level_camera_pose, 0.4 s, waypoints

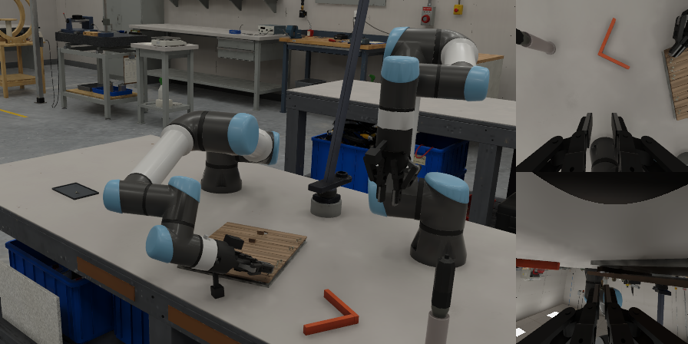R 31 648 1338, 83 38 40, -46 8 88, 6. L 304 427 1272, 0 100 -2, -75 1 66, 28. Camera 698, 1 29 96, 100 -3 0
R508662584583538540454508588006 L576607568500600498425501566028

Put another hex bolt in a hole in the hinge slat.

R508663584583538540454508588006
